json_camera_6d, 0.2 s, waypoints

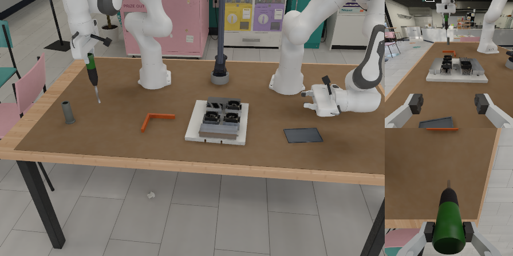R -422 -289 1440, 6 81 58, -13 58 -80, 37. L 468 -118 1455, -99 -5 13, 13 -58 80, 70. Camera 939, -3 -81 -59
{"right": {"position": [-0.422, -0.289, 1.440], "rotation": [0.989, 0.025, -0.145, -0.132, 0.584, -0.801], "gripper": 0.037}, "left": {"position": [0.468, -0.118, 1.455], "rotation": [-0.034, -0.810, -0.585, 0.130, -0.584, 0.801], "gripper": 0.070}}

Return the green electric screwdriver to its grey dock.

{"right": {"position": [-0.472, -0.298, 1.450], "rotation": [0.990, 0.035, -0.139, -0.133, 0.589, -0.797], "gripper": 0.000}, "left": {"position": [0.469, -0.119, 1.455], "rotation": [-0.034, -0.810, -0.585, 0.130, -0.584, 0.801], "gripper": 0.070}}
